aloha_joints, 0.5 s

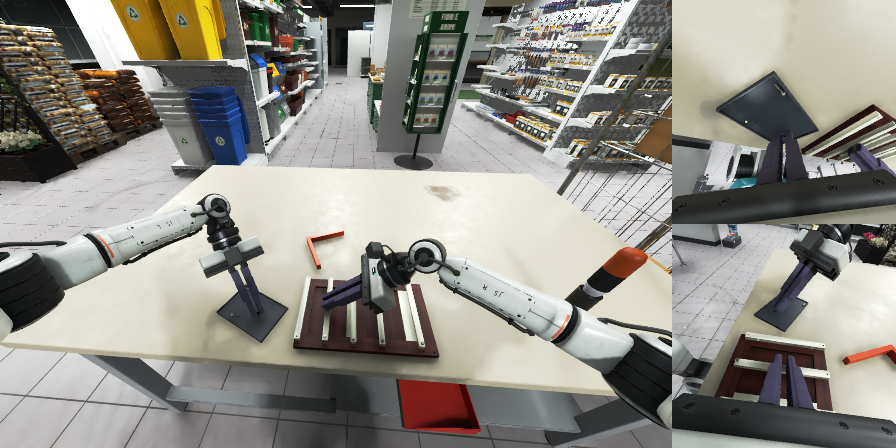R joints 54 30 -68 91 -88 55 -46, 468 46 38, 0 75 -66, 100 1 0, 9. L joints 72 40 -84 64 -65 98 63, 439 214 27, -49 -41 -77, 64 -77 0, 6. Torso joints 297. Base. Head 4 38. Camera 156 6 519, 79 5 -61, 7 -100 0
[1.257, 0.691, -1.463, 1.112, -1.126, 1.702, 1.096, 0.05, 0.949, 0.526, -1.185, 1.595, -1.532, 0.957, -0.799, 0.07, 0.297, 0.000, 0.000, 0.000, 0.069, 0.662]

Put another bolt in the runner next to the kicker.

[1.291, 0.685, -1.421, 1.169, -1.149, 1.695, 0.938, 0.00, 0.949, 0.525, -1.188, 1.590, -1.535, 0.959, -0.798, 0.07, 0.297, 0.000, 0.000, 0.000, 0.070, 0.662]
